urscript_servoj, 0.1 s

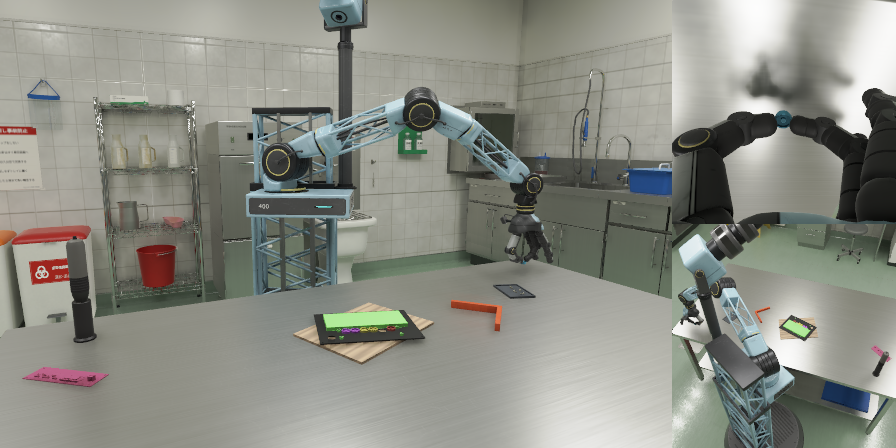R joints -76 66 27 68 -31 50 -13, 43 851 33, -3 4 -100, -52 85 5, 13, tips 0 -20 158, 30 96 176, 0 16 160, -30 99 175. Torso joints 505. Base. Camera 1651 323 444, -98 -9 -17, -9 100 0
servoj([-1.3315, 1.1433, 0.4745, 1.1949, -0.5333, 0.8794, -0.2320])
rq_move(234)
set_thumb([0.000, -0.020, 0.158])
set_index([0.030, 0.096, 0.176])
set_middle([0.000, 0.016, 0.160])
set_ring([-0.030, 0.099, 0.175])
set_torso([0.505])
set_base([0.000, 0.000, 0.0000])

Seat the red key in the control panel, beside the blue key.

servoj([-1.3307, 1.1423, 0.4745, 1.1965, -0.5333, 0.8788, -0.2321])
rq_move(255)
set_thumb([0.000, -0.016, 0.156])
set_index([0.030, 0.095, 0.176])
set_middle([0.000, 0.011, 0.158])
set_ring([-0.030, 0.095, 0.176])
set_base([0.000, 0.000, -0.0002])
